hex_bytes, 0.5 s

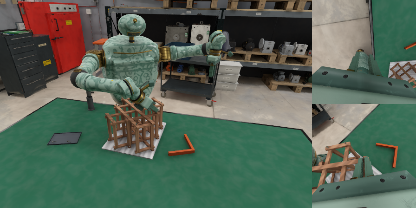R 2 438 775, 57 71 42, 60 0 -80, 6. L 354 354 1079, 0 100 0, -56 0 -83, 26. Base. Camera 628, 1 47 88, 100 -2 0

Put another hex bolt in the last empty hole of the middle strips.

804803812800800800FFE800800800800800800C2A800800800
